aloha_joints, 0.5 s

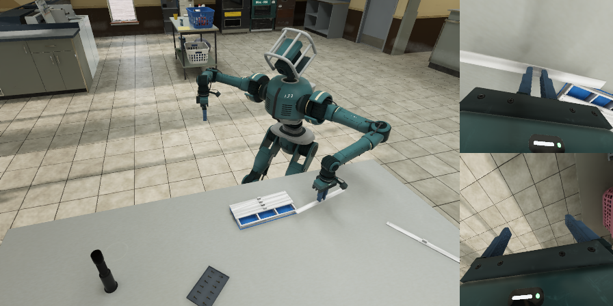R joints 108 72 -91 113 -78 102 -97, 390 -336 261, 1 0 -100, 64 77 0, 110. L joints 102 89 -118 109 -95 75 95, 352 453 73, -1 0 -100, 96 -28 -1, 17. Torso joints 350. Base. Camera 1345 799 999, -59 -57 -57, -70 72 0
[1.778, 1.545, -2.055, 1.904, -1.656, 1.313, 1.653, 0.15, 1.885, 1.253, -1.587, 1.972, -1.369, 1.789, -1.701, 1.00, 0.350, 0.000, 0.000, 0.000]

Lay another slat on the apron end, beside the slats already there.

[1.697, 1.163, -2.015, 1.679, -1.553, 1.241, 1.716, 0.00, 1.876, 1.257, -1.592, 1.978, -1.377, 1.777, -1.702, 1.00, 0.355, 0.000, 0.000, 0.000]
